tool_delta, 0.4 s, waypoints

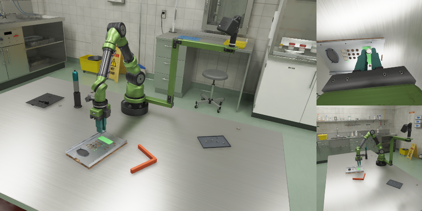R -234 643 1004, 0 100 0, 45 0 89, 16. Camera 703, 3 44 90, 100 -7 0

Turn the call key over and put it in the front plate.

R422488512500500514497
